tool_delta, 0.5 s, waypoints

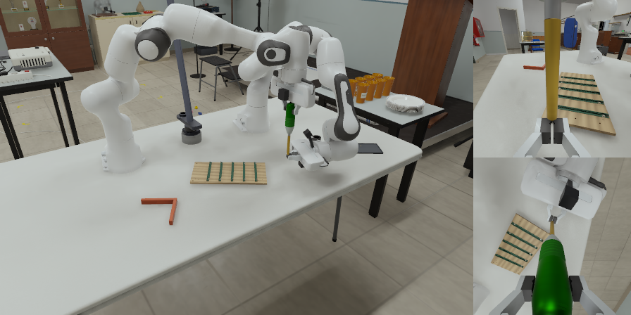R 200 473 1200, -1 100 -2, 56 -1 -83, 36. L 214 675 1203, -97 1 -23, -23 0 97, 3. Camera 786, 0 49 87, 100 0 0

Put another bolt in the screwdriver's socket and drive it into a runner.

R500500495500499500464 L502500500500501500502
